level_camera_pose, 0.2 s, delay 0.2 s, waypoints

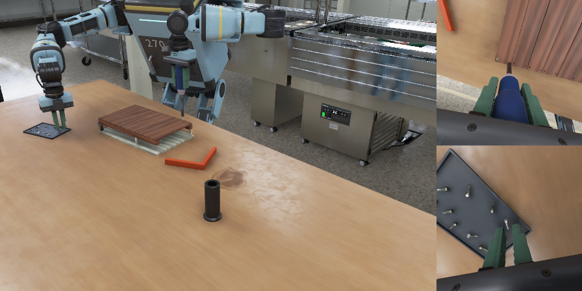R -597 597 1381, 0 100 0, 83 0 56, 12. L -131 420 1339, 0 100 0, -80 0 60, 34. Base. Camera 619, 0 44 90, 100 0 0
R351649595500600500583500556012 L467605585500600500420500560034 B500500500

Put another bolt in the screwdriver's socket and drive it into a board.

R351649595500600500583500555012 L467607585500600500421500561020
